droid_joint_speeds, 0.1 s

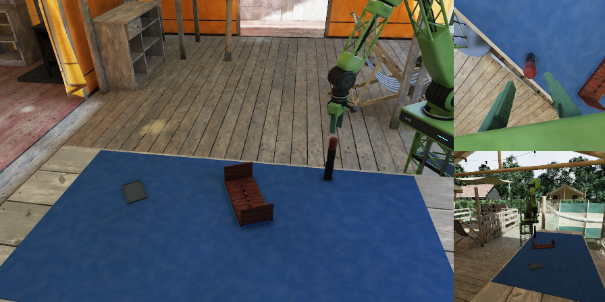R joints 5 30 126 6 26 54, 669 -41 282, -2 5 -100, 90 44 0, 56. Torso joints 727. Base. Camera 1643 1026 1097, -32 -77 -56, -92 40 -3

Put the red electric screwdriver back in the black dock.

done
